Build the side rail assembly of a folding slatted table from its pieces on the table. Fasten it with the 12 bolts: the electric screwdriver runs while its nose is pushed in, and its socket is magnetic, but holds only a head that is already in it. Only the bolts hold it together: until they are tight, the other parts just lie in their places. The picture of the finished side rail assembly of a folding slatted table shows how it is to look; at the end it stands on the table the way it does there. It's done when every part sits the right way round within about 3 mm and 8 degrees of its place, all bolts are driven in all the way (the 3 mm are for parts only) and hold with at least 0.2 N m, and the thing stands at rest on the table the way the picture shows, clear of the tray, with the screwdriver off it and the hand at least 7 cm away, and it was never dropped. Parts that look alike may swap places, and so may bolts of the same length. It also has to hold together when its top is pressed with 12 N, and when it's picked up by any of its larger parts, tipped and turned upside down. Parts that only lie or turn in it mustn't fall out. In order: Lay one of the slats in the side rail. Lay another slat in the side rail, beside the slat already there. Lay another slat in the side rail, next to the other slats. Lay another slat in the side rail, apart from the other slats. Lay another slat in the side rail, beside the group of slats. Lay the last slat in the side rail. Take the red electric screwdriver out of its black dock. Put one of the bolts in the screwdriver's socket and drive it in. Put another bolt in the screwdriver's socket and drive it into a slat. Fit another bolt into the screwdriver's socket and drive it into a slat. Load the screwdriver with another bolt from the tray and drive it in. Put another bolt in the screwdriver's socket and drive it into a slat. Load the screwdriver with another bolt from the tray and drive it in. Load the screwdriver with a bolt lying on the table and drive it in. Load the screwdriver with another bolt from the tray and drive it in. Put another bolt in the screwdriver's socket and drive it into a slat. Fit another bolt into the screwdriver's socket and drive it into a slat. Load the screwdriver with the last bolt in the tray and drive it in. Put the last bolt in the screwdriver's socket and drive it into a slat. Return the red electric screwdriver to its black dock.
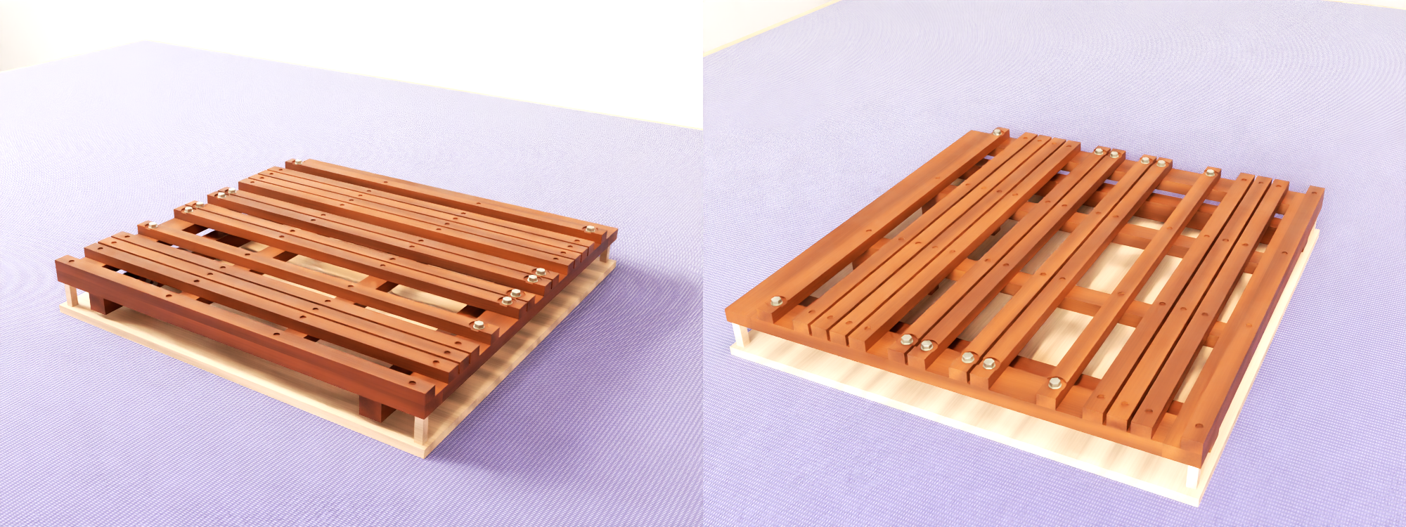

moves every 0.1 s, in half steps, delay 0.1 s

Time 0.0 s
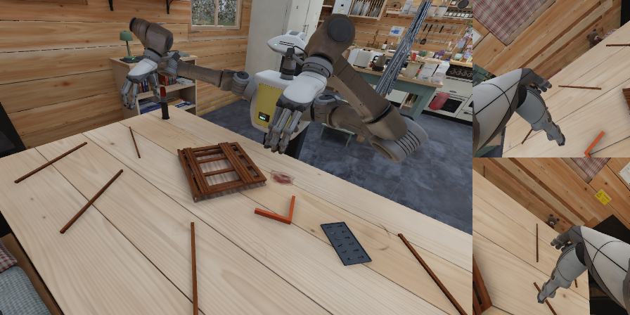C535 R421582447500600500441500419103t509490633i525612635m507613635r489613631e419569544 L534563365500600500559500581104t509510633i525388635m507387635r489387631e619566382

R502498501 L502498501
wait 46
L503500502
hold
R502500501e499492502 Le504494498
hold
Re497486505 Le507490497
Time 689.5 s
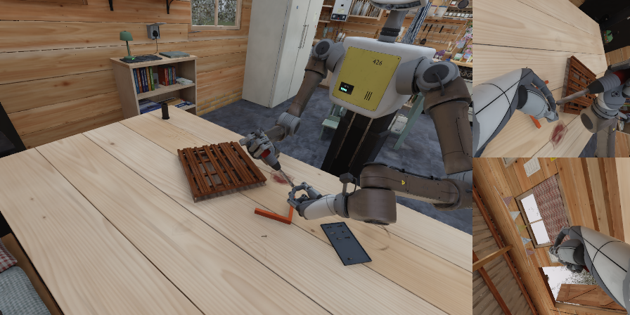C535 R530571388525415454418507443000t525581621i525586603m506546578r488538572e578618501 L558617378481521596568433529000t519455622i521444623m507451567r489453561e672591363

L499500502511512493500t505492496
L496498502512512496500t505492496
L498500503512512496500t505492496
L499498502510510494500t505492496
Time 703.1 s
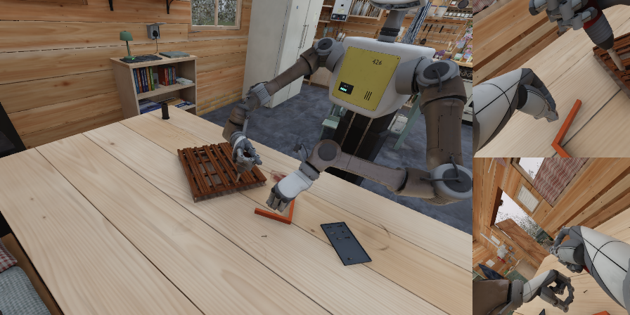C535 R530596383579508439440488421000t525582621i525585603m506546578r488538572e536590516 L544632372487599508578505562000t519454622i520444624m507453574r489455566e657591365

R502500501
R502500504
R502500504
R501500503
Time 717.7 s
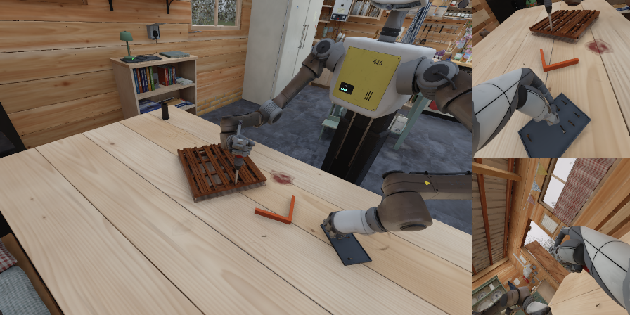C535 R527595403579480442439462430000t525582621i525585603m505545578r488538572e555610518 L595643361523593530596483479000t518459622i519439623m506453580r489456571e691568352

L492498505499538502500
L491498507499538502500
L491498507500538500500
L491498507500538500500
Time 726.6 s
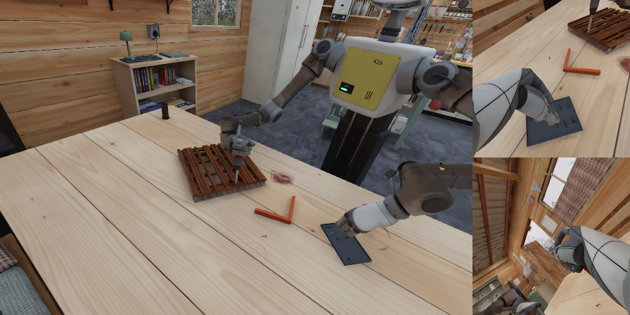C535 R527595403579480442439462430000t525582621i525585603m505545578r488538572e555610517 L600635359506592539593481531000t518459622i519439623m506453580r489456571e706560352

R498510503 L512504500501462498500
L509506501500462500500
L509508501500462500500
L509510501501462498500
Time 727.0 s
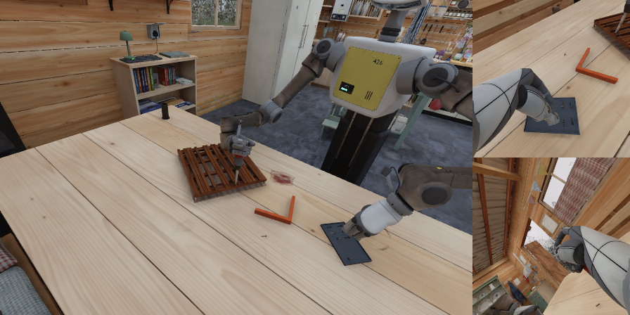C535 R527595403579480442439462430000t525582621i525585603m505545578r488538572e555610517 L602636359496592539580480556000t518459622i519439623m506453580r489456571e711564355

L507510500499462497500
L506510501499462497500
L505510503498462499500
R500508504 L505512503498462499500
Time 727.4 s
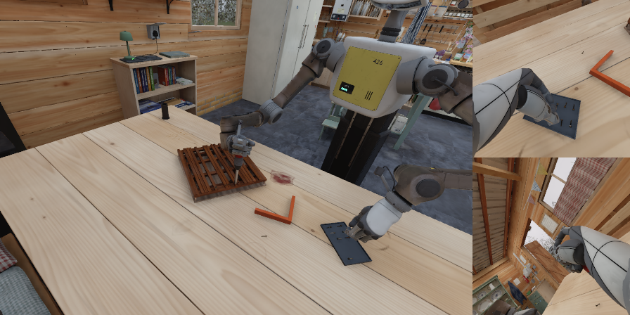C535 R527595403579480442439462430000t525582621i525585603m505545578r488538572e555610517 L604638359486592537561479576000t518459622i519439623m506453580r489456571e715571359

L503512502499462497500
L503512502501462498500
L502512504501462498500
L502512504499462497500
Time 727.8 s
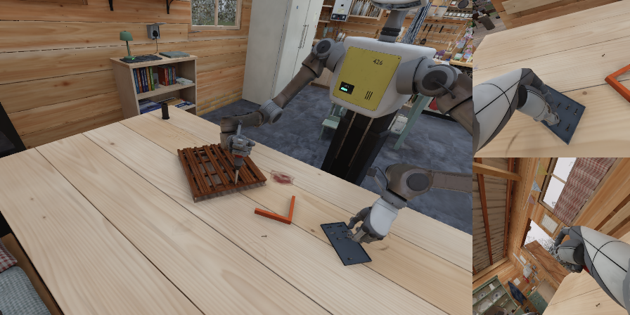C535 R527595403579480442439462430000t525582621i525585603m505545578r488538572e555610517 L605641358476592531534478592000t518459622i519439623m506453580r489456571e715583365

L502512504499462497500e481540516
L501514505499462497500
L501516505499464497500
L500518504499466497500
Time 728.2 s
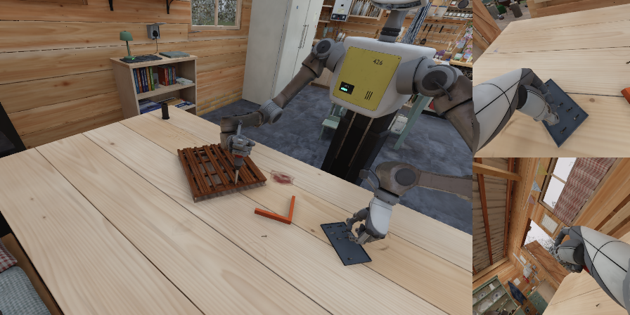C535 R527595403579480442439462430000t525582621i525585603m505545578r488538572e555610517 L605644359469592523507478597000t518459622i519439623m506453580r489456571e711592369

L501518503499476497500
L499516502498486499500
L499514502498494499500
L501510503500496500500
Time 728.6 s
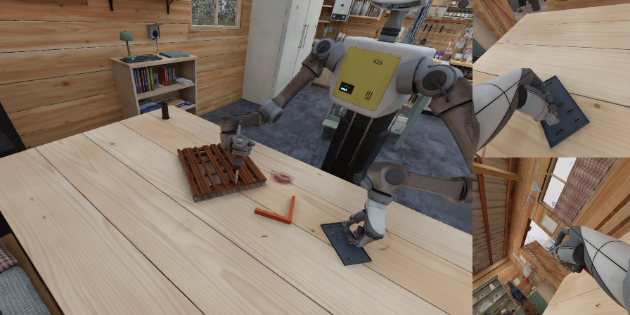C535 R527595403579480442439462430000t525582621i525585603m505545578r488538572e555610517 L605647359467593519495479598000t518459622i519439623m506453580r489456571e709596371

L500506504
L498504503
L499502502
hold
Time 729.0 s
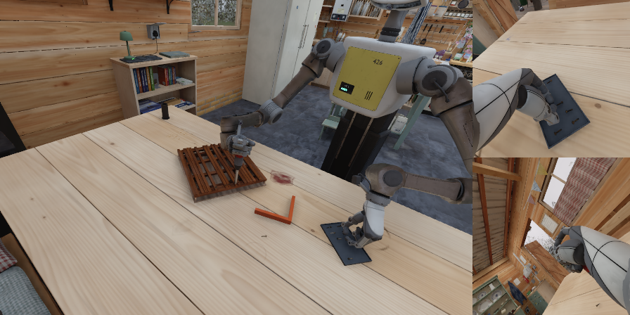C535 R527595403579480442439462430000t525582621i525585603m505545578r488538572e555610517 L605649359467592518494478597000t518459622i519439623m506453580r489456571e708598372

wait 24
L499500502
L495502501
L487506502499498497500
L484508500499496497500
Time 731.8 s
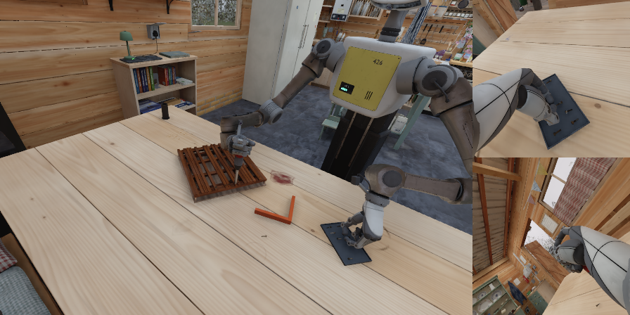C535 R527595403579480442439462430000t525582621i525585603m505545578r488538572e555610517 L604649359467593518493478597000t518459622i519439623m506453580r489456571e708598372

L483508501500496500500
L489508503
L497508501e494500499
L500506500
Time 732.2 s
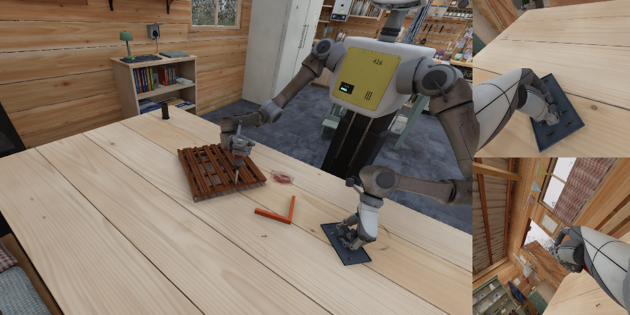C535 R527595403579480442439462430000t525582621i525585603m505545578r488538572e555610517 L601652359467593518491478597000t518459622i519439623m506453580r489456571e704600373

L499506502i500500501
R498508503
L501506503
Li499498502
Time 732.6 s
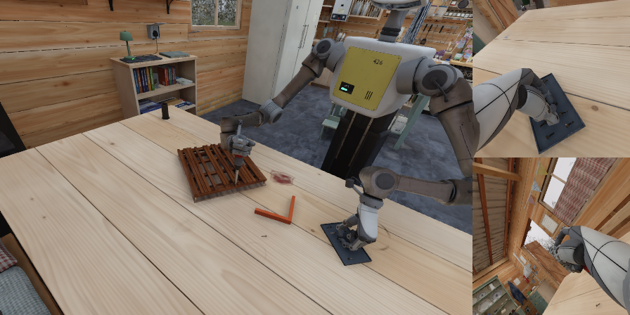C535 R527595403579480442439462430000t525582621i525585603m505545578r488538572e555610517 L601652358467593517491479597000t518459622i520441622m506453580r489456571e704600373

L500506504
Lt500499500i499498502
L500506504t501496500i500502501
hold
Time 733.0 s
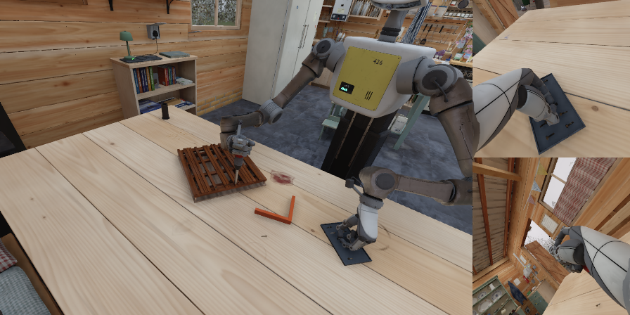C535 R527595403579480442439462430000t525582621i525585603m505545578r488538572e555610517 L601652358467593517491479597000t518458622i519442622m506453580r489456571e704600373

Lt501496500i500503501
Lt500498500i500499501
Lt500496498i500502499m500500498r500500498
Lt500496498m500500496r500500497
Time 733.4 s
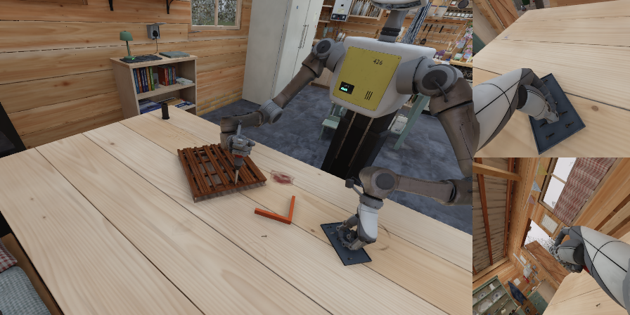C535 R527595403579480442439462430000t525582621i525585603m505545578r488538572e555610517 L601652358467593517491479597000t519456622i520443622m506453580r489456571e704600373

Lt500495498i500503499r500500497
Lt500495499m500500497r500500497
L500502504m500500497r500500497
L500500504m500500497r500500497
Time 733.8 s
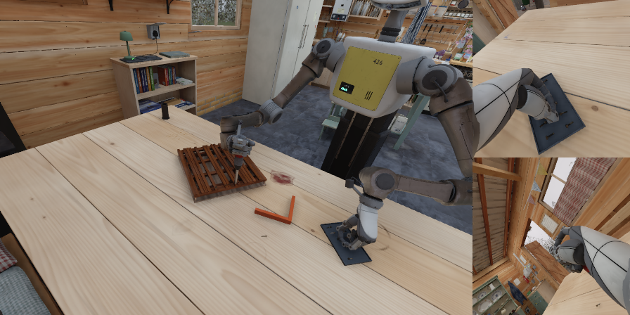C535 R527595403579480442439462430000t525582621i525585603m505545578r488538572e555610517 L601652358467593517491479597000t519456622i520443623m507453575r489456566e704600373

L501496503t500496498m500500497r500499497
L501490503t500496498m500500497
L499484502t500496498m500500497r500499498
L499482502t500496498i501504498r500499498
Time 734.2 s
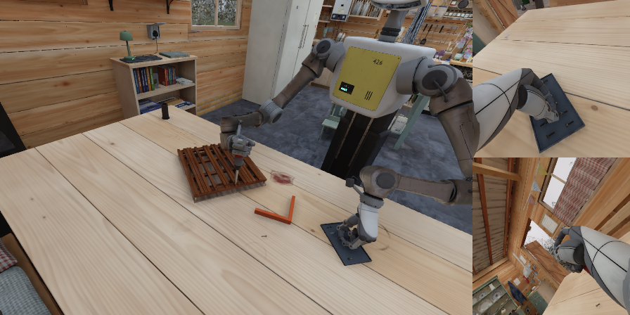C535 R527595403579480442439462430000t525582621i525585603m505545578r488538572e555610517 L601651358467593518491478597000t519455622i520443623m507453571r489455563e704600373

R500506504 L499480502t500496498m500499498
L499482502t500496498r500499499
L499488502t500496498
Lt500496498m500500499
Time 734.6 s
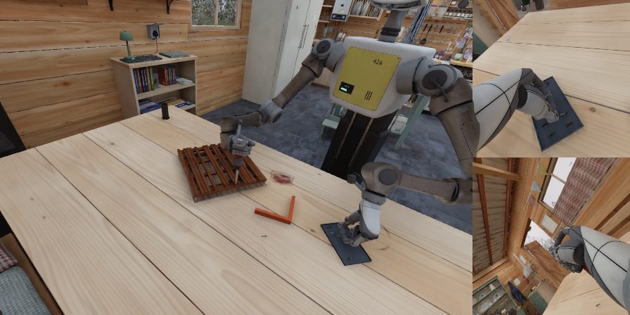C535 R527595403579480442439462430000t525582621i525585603m505545578r488538572e555610518 L601648358467593518491478597000t519455622i520443623m507452569r489454562e704599372

Lt500496498
Lt500496498
Lt500496499
hold
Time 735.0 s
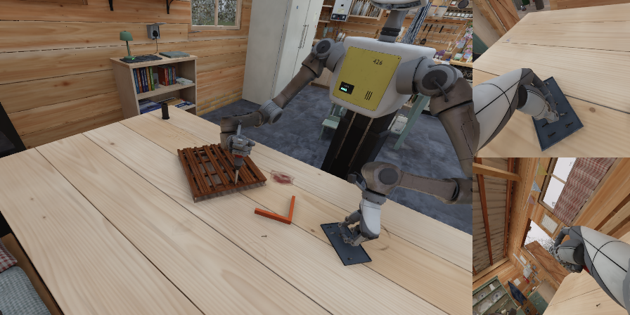C535 R527595403579480442439462430000t525582621i525585603m505545578r488538572e555610517 L601647358467593518491478597000t519455622i520444623m507452569r489454561e704599372

hold
Lt500496498
Lt500496498
hold
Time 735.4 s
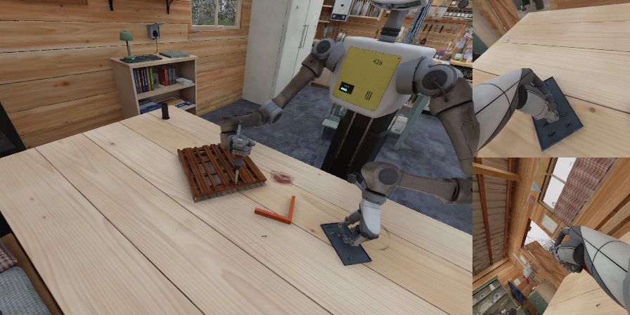C535 R527595403579480442439462430000t525582621i525585603m505545578r488538572e555610517 L601647358467593518491478597000t519455622i520443623m507452569r489454561e704599372

hold
hold
Lt500496499
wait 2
Lt500496498
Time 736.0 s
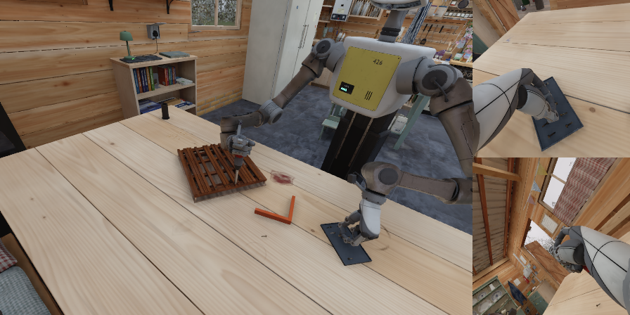C535 R527595403579480442439462430000t525582621i525585603m505545578r488538572e555610517 L601647358467593518491478597000t519455622i520443623m507452569r489454561e704599372

Lt500496498
Lt500496498
Lt500496498
Lt500496498
Lt500496498
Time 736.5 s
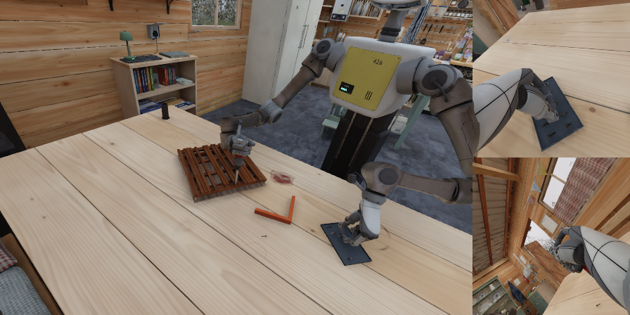C535 R527595403579480442439462430000t525582621i525585603m505545578r488538572e555610517 L601647358467593518491478597000t519455622i520443623m507452569r489454561e704599372

Lt500496499
Lt500496499
hold
Lt500497498
Lt500497498
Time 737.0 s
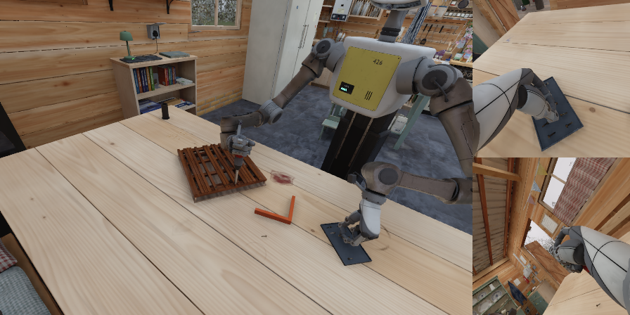C535 R527595403579480442439462430000t525582621i525585603m505545578r488538572e555610517 L601647358467593518491478597000t519455622i520443623m507452569r489454561e704599372

Li501505497
Lt500496499
Lt500496499
Lt500496499
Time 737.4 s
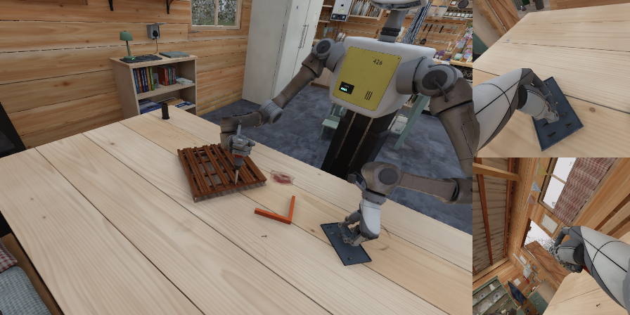C535 R527595403579480442439462430000t525582621i525585603m505545578r488538572e555610517 L601647358467593518491478597000t519455622i520444623m507452569r489454561e704599372

Li500504498
hold
hold
hold
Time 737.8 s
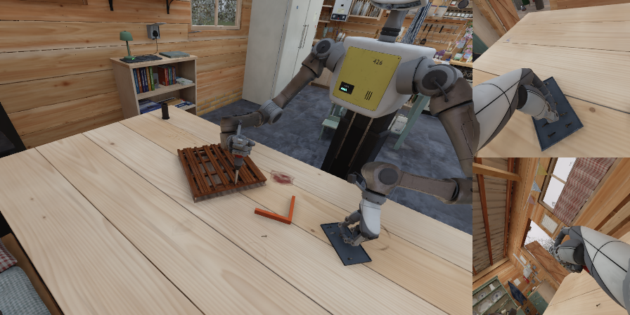C535 R527595403579480442439462430000t525582621i525585603m505545578r488538572e555610517 L601647358467593518491478597000t519455622i520443623m507452569r489454561e704599372

Lt500496498
Lt500496498i501505497
Lt500496498
Lt500496499
Lt500496499i501504498
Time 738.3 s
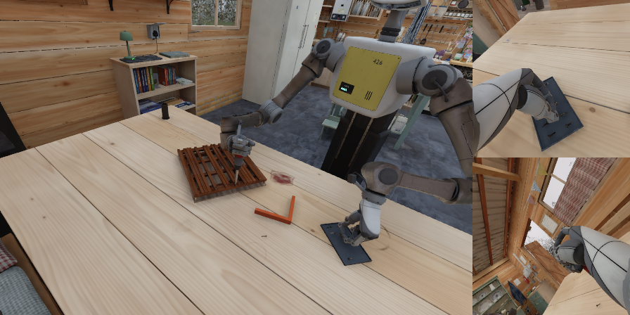C535 R527595403579480442439462430000t525582621i525585603m505545578r488538572e555610517 L601647358467593518491478597000t519455622i520444623m507452569r489454561e704599372

Lt500496499
Lt500497498
Lt500497498i501505497
Lt500497499
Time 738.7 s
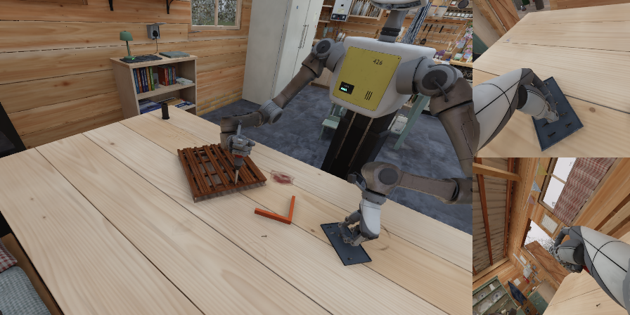C535 R527595403579480442439462430000t525582621i525585603m505545578r488538572e555610517 L601647358467593518491478597000t519455622i520443623m507452569r489454561e704599372

Lt500496499
Lt500496499
Lt500496499
Lt500496499
Lt500497499
hold
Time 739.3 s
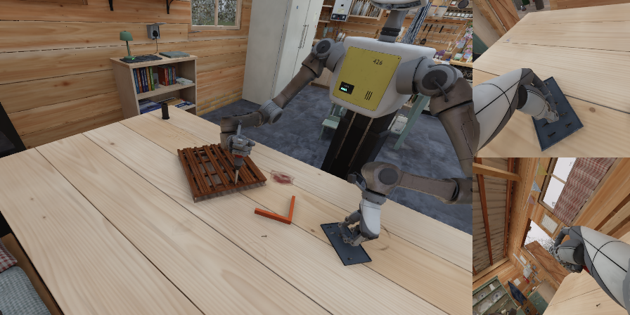C535 R527595403579480442439462430000t525582621i525585603m505545578r488538572e555610517 L601647358467593518491478597000t519455622i520444623m507452569r489454561e704599372

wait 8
Lt500497499
Lt500497499
Lt500497499
R498506503 Lt500497499
R498502503 L495494501t500497499
R500496504 L487488499t500497499
R500492504 L483486497499502502500t500497499
R498490503 L483486497498504503500t500497499
R501490503 L485486498500504504500t500497499
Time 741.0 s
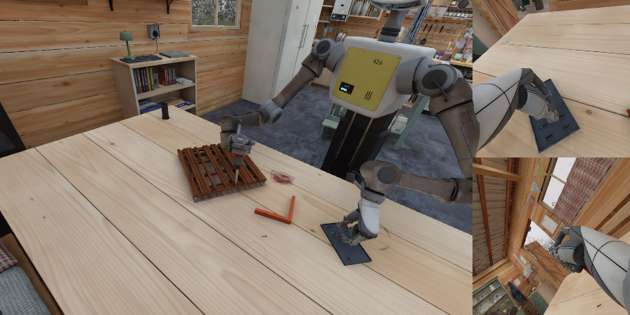C535 R526594403579479442439463430000t525582621i525585603m505545578r488538572e555611518 L598646358466593518492478597000t519455622i520444623m507452569r489454561e702599371

R502488504m500501496 L485486498499504506500t500497499
R502488504500498500500 L487486499499504506500t500497499e495492492
R503490507500494500500 L487486499498506508500t500497499
R503494507500492500500 L485486498498506508500t500497499
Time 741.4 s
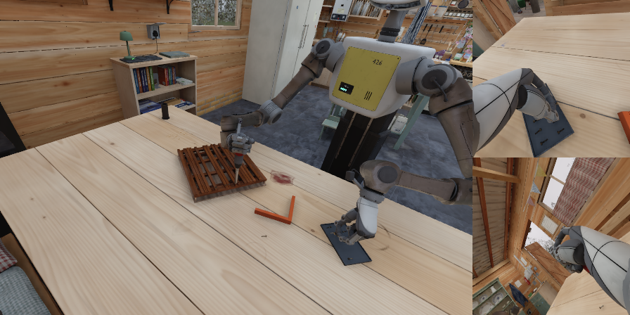C535 R527592403579478443439463430000t525582621i525585603m505545578r488538572e555610518 L595643357463591518496479598000t519455622i520444623m507452569r489454561e701597370

R501494505499492502500 L483486497498506508500t500497499
R500494504501498503500 L480482495499508509500t500497499
R501494503501504503500 L478482494499508509500t500497499
R502494501501508503500 L479482497498508511500t500497499
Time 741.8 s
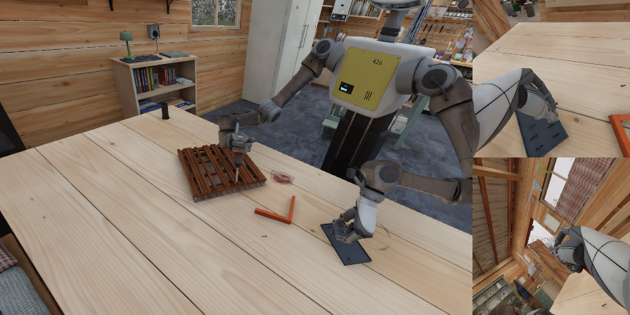C535 R527591404581478445441463428000t525582621i525585603m505545578r488538572e554610518 L591640355459589520503480598000t519455622i520444623m507452569r489454561e701596369

R500490500500508500500 L479480497498508511500t500497499
R500478500500506500500 L477480496498508511500t500497499
R500464500499504497500 L475482495498508511500t500497499
R495456492500502488500 L477482496500510512500t500497499
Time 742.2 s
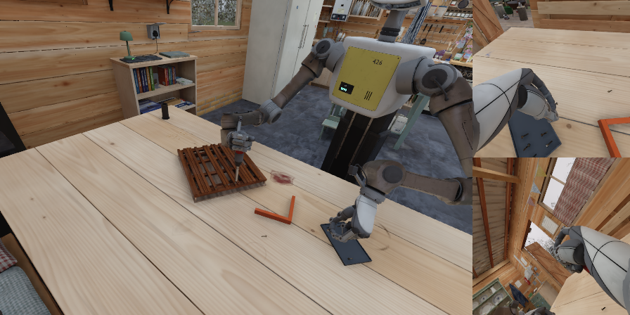C535 R526588403578478441438463431000t525582621i525585603m505545578r488538572e555610519 L585637354454586521510481598000t519455622i520444623m507452569r489454561e700596368

R490458485499502478500 L477480496500510512500t500497499
R487468476500502469500e499492478 L478480494500508512500t500497499
R482480468500502465500 L478480494498508511500t500497499
R479490462498502464500 L477480496499508509500t500497499
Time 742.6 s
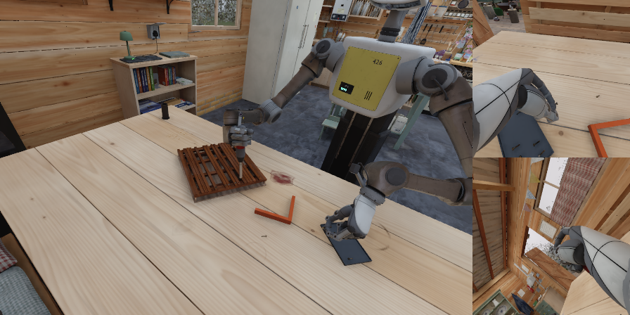C535 R523581399572464441431475432000t525582621i525585603m505545578r488538571e555609516 L580633352449582525518482597000t519455622i520444623m507452569r489454561e699595367

R478496459498504464500 L477482496501508510500t500497499
R477498461499504462500 L478482494501508510500t500497499
R479498462501504463500 L478480494500508512500t500497499e492492490
R479498462500504465500 L477478496500508512500
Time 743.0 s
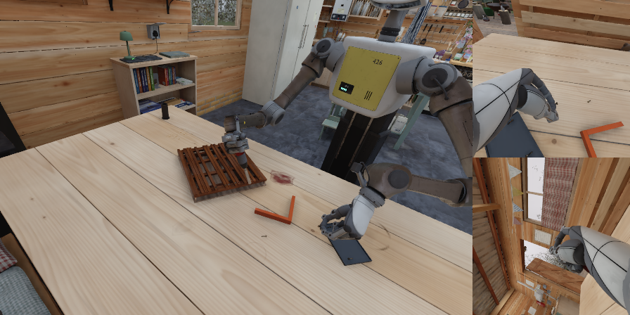C535 R518580391560448440426492433000t525582621i525585603m505545578r488538571e557608509 L575630351446579528524483596000t519455622i520444623m507452569r489454561e698594367

R479498462500504465500 L479480497501508510500
R478498459499504462500 L480482495501508510500
R480498460499504462500e506480459 L481484496499508509500
R481496458499504462500 L483484497500506507500
